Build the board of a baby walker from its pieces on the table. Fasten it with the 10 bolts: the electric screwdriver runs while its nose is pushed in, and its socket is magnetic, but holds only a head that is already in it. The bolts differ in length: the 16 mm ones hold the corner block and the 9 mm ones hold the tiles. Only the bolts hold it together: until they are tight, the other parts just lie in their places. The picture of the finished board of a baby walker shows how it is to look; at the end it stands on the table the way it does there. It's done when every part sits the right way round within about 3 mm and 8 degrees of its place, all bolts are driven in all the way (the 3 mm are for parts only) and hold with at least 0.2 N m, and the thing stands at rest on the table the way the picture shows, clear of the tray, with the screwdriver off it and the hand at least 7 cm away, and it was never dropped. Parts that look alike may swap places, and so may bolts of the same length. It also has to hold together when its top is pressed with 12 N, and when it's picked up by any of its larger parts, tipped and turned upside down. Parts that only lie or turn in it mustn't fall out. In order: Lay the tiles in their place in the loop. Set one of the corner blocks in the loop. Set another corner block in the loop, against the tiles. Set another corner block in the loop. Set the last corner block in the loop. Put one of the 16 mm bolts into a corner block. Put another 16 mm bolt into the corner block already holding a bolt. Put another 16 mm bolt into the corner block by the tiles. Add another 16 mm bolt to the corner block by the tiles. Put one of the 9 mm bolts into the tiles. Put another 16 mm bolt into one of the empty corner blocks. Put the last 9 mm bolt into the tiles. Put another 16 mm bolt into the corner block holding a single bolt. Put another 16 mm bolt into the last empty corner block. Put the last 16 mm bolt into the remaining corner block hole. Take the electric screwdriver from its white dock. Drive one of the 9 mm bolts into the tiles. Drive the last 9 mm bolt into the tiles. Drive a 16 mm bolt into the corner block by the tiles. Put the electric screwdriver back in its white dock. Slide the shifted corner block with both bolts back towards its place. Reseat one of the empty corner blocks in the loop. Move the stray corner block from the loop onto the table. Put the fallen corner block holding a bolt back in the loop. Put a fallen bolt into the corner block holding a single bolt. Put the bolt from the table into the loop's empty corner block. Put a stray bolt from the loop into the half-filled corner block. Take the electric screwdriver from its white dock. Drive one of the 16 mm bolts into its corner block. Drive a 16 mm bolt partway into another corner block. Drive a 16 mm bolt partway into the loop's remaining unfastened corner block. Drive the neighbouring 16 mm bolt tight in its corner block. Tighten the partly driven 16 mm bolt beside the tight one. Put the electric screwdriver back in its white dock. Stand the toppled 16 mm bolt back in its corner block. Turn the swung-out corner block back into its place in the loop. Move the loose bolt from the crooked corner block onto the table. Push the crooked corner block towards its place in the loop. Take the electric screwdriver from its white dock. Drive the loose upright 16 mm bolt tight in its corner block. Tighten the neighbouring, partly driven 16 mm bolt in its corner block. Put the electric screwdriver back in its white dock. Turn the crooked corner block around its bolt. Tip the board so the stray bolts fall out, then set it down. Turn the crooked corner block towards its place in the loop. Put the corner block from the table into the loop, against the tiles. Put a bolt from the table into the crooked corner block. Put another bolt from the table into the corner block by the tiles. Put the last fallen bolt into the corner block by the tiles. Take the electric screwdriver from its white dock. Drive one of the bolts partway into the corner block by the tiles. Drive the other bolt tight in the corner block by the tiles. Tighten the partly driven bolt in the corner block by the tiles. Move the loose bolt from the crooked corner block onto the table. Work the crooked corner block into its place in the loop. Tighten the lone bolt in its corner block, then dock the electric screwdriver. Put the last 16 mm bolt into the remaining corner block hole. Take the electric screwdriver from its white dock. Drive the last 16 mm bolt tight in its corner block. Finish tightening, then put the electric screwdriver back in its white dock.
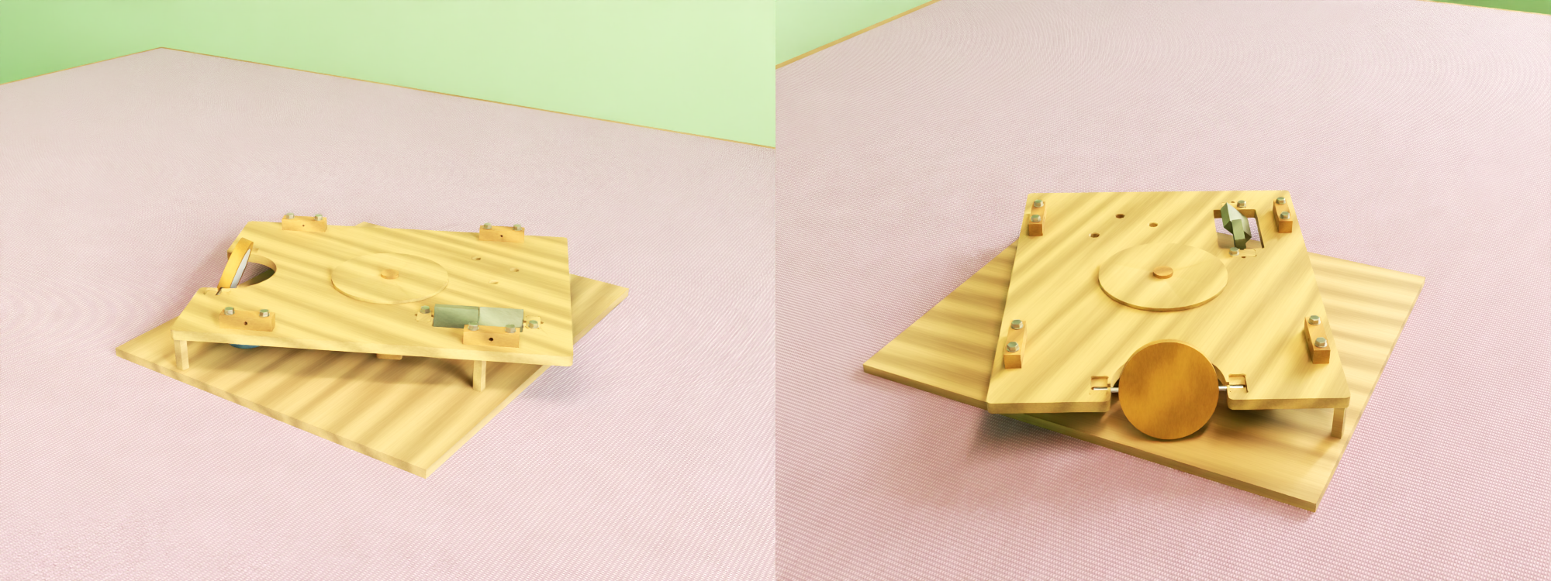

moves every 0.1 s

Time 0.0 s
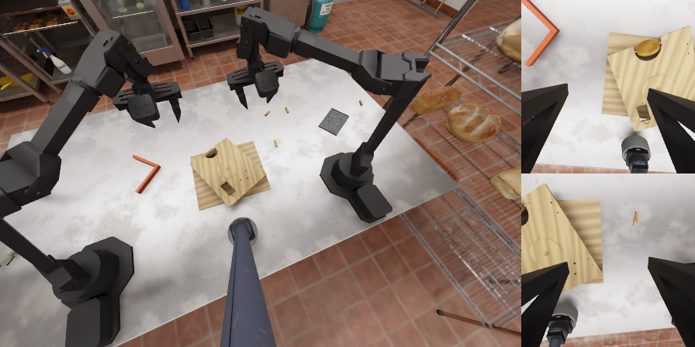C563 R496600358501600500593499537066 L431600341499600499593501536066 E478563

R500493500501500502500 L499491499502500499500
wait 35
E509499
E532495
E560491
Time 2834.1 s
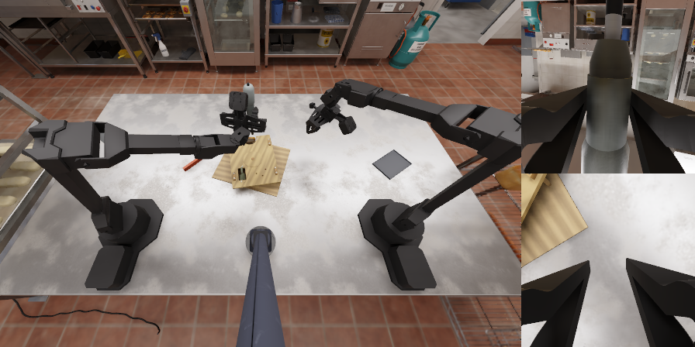C560 R549635372481597517568501573030 L489611379524517596403504524029 E500560

R535486494501511496500 L445468543504484495500
R524487496502507497500 L444468541504483495500
R514488498502504499500 L442470539504483496500
L440470537504483496500
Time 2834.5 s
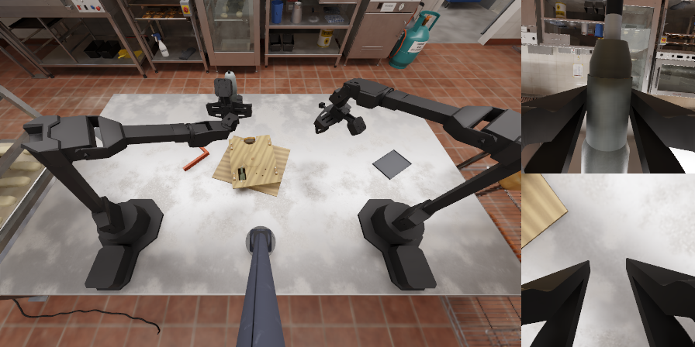C560 R556634370487598518574498567030 L473609392506516598400504506029 E500560

L439468534504483496500
L438467531504483496500
L438468529504483497500
L438469527505483497500
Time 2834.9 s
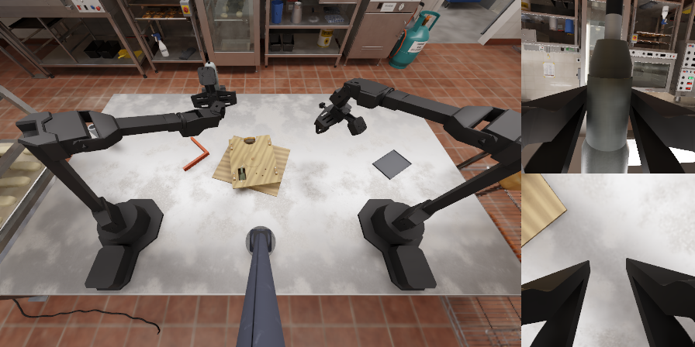C560 R556634370487598517574498567030 L454607403488516598401504487029 E500560

L437469525505483497500
L435468522505483496500
L433468520505483496500
L432468517505483497500
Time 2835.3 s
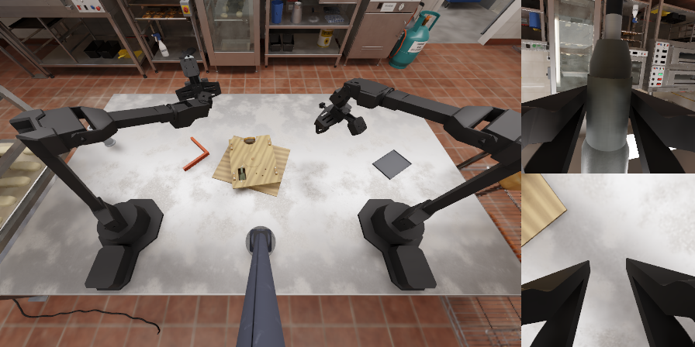C560 R556634370487598517574498567030 L435606411470516594405504469029 E500560

L431469515505482497500
L432470512505482498500
L432470508505482497500
L432469505506483497500
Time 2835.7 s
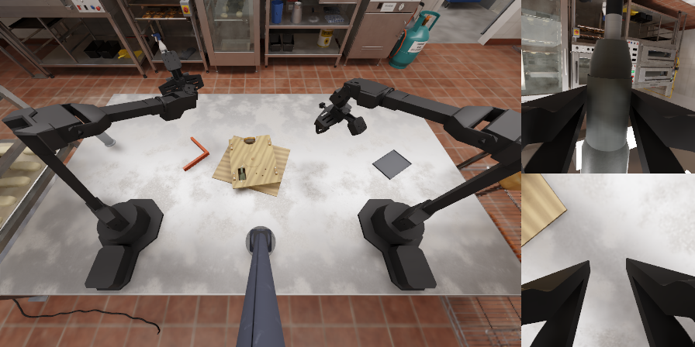C560 R556634370487598517574498567030 L414605415453517587413503452029 E500560

L431468502506483498500
L429469499506482498500
L429472497505482499500
L429474495505482499500
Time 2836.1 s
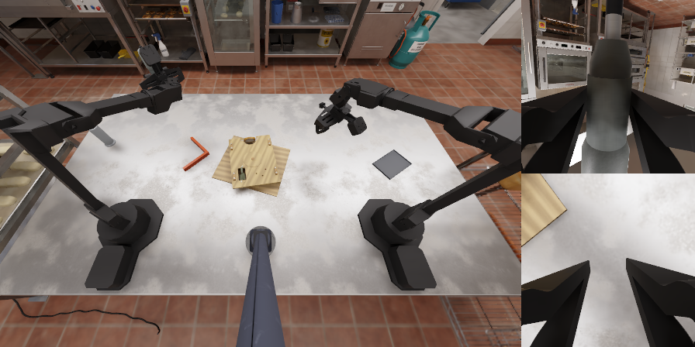C560 R556634370487598517574498567030 L392603416437516576423504436029 E500560

L431475492504482499500
L432474488504482499500
L433473485505482499500
L433471482505482499500
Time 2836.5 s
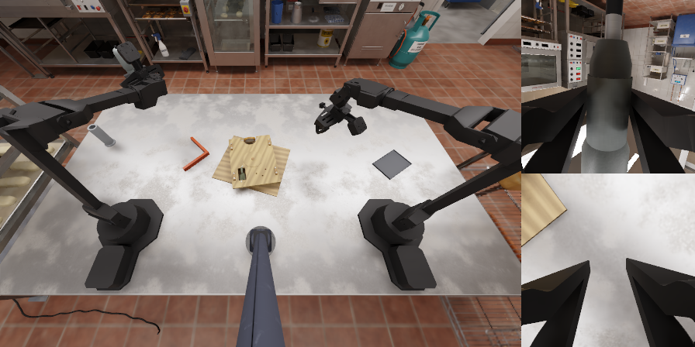C560 R556634370487598517574498567030 L371602414424517562437504422029 E500560

L433472479505481499500
L434473476505481500500
L435474473505481500500
L437474470505481500500
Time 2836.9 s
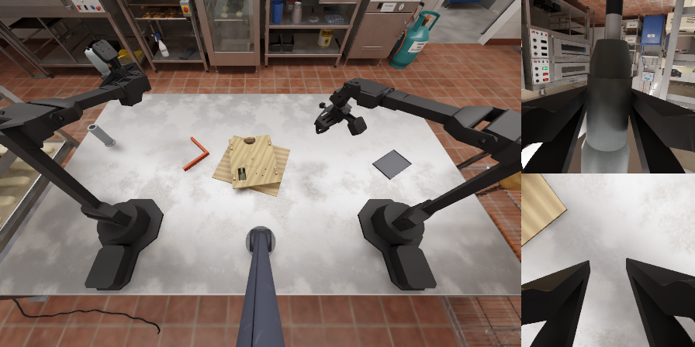C560 R556634370487598517574498567030 L350601408412517545455503411029 E500560

L439475467505481500500
L441476464504481500500
L443476461504481500500
L445478459504481500500
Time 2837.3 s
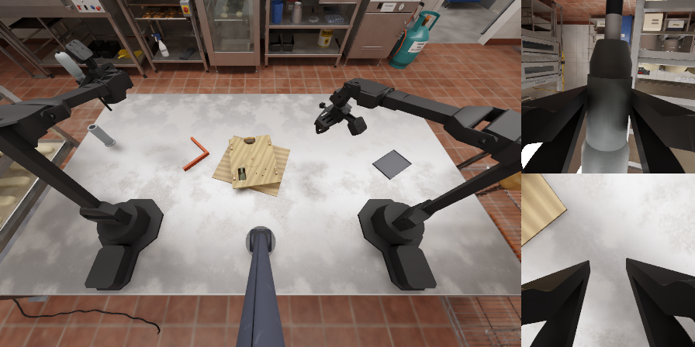C560 R556634370487598517574498567030 L332600398405518526474503403029 E500560

L447480457504481500500
L450486457503482501500
L457495462502484501500
L467502470501488501500
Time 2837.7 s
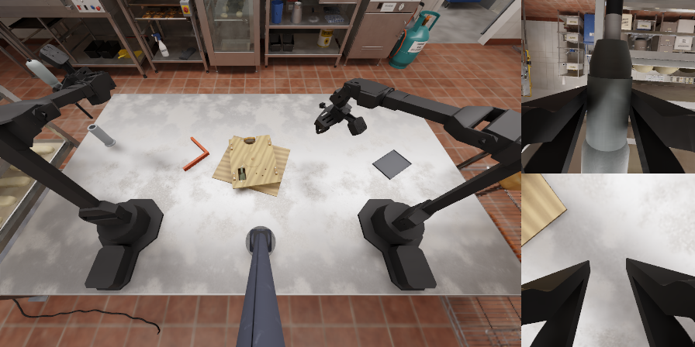C560 R556634370487598517574498567030 L316601386402519507493503400029 E500560

L480505482
L490505491
L497503498
L499498500
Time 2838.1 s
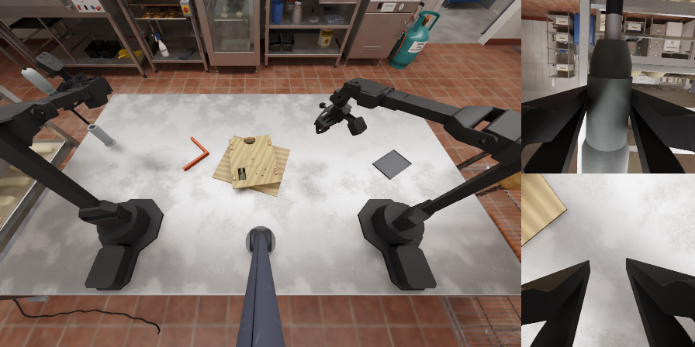C560 R556634370487598517574498567030 L313605382402520503498503400029 E500560

hold
hold
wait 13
L499495501
L499500502
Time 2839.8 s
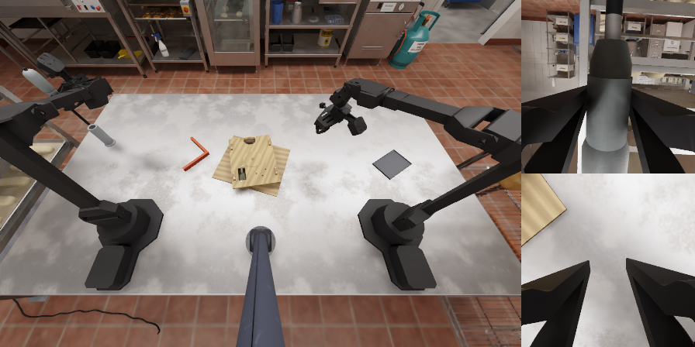C560 R557634370487598517574498567030 L313605382402520503498503400029 E500560

L498510501
L498521501
L498530500
L498535501500500501500
